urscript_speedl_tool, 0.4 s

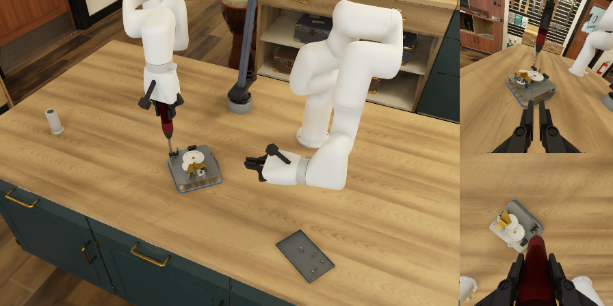R -198 731 995, -1 100 0, -91 -1 42, 36. L 75 861 889, -89 19 41, 35 -26 90, 8. Camera 1739, 0 68 74, 100 0 0

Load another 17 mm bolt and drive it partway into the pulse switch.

speedl(in_tool([-0.002, 0.001, -0.027, 0.00, 0.00, 0.00]), a=5) # right
rq_move(197) # right
speedl(in_tool([0.001, -0.011, -0.080, 0.04, -0.06, -0.23]), a=5) # left
rq_move(229) # left
